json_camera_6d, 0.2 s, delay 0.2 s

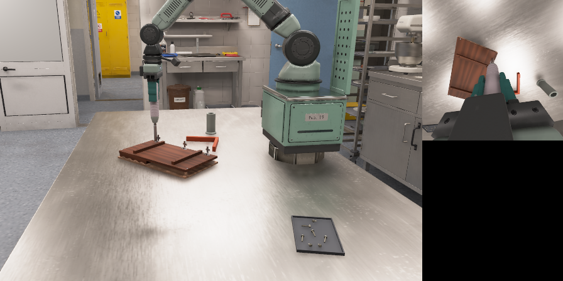R -209 -158 1363, -1 96 29, 7 -29 95, 32. Camera 443, 0 -96 -29
{"arm": {"position": [-0.209, -0.158, 1.363], "rotation": [-0.997, -0.034, 0.068, 0.075, -0.289, 0.955], "gripper": 0.032}}

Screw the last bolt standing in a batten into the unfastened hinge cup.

{"arm": {"position": [-0.208, -0.154, 1.366], "rotation": [-0.997, -0.036, 0.067, 0.075, -0.290, 0.954], "gripper": 0.000}}
